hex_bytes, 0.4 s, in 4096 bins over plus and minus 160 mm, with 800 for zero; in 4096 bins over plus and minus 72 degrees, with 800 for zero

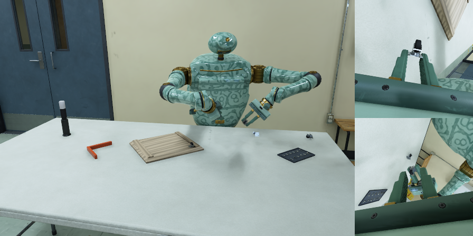R 201 396 1268, 52 54 66, -27 -63 73, 24. L 351 465 1361, -71 70 3, -60 -63 50, 23. Base. Camera 578, -1 30 95, 100 2 0

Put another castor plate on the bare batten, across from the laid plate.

74A7B79AC79F7AD785C81A5A9BC9C97318F1941FFF800800800
